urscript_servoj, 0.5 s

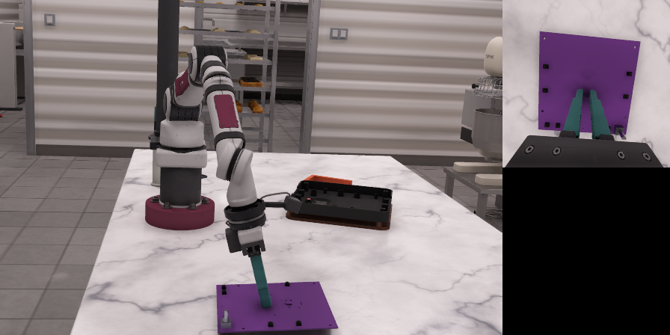R joints 81 62 66 4 59 74, 148 -515 25, 26 -2 -97, -4 -100 0, 13. Camera -8 -1574 498, 11 97 -22, 99 -10 5
servoj([1.4059, 1.0780, 1.1463, 0.0623, 1.0332, 1.2934])
rq_move(214)

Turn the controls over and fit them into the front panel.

servoj([1.2933, 0.9345, 1.3997, 0.1272, 0.9103, 1.2728])
rq_move(234)
